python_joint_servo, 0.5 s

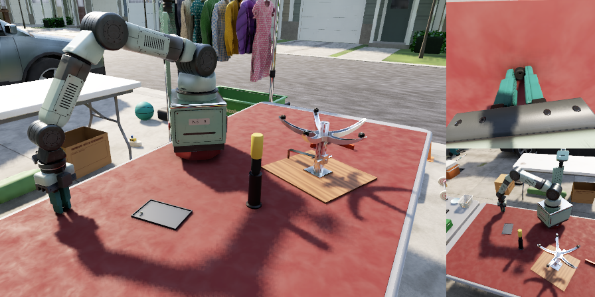R joints 142 67 0 81 1 33 -107, -441 -370 15, 0 0 -100, 58 81 0, 18. Camera -134 -1239 548, 18 90 -40, 98 -19 1
arm.servo_j([2.486, 1.162, -0.003, 1.410, 0.015, 0.570, -1.874])
arm.gripper.move(0.018)

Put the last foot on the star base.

arm.servo_j([2.466, 1.058, -0.011, 1.507, 0.029, 0.577, -1.833])
arm.gripper.move(0.014)
